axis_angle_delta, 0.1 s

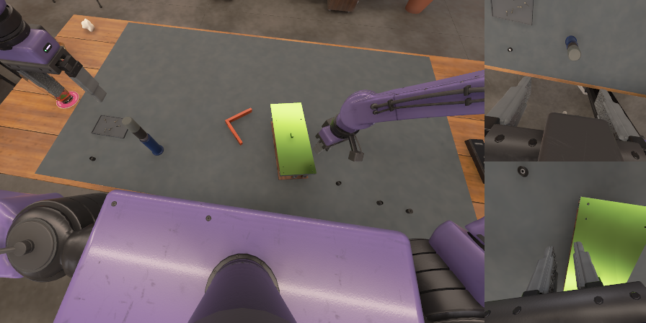R 404 -225 125, 1 0 -100, -50 87 0, 26. L 341 419 358, 0 0 -100, -1 -100 0, 94. Base. Camera 106 8 672, 36 5 -93, 14 -99 0

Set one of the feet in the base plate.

right position: -4.1 -5.5 -1.7; rotation: 0.00 0.03 1.00 8.2
left position: 0.0 0.0 0.0; rotation: 0.88 -0.45 0.14 0.1
base: 0.0 0.0 0.0
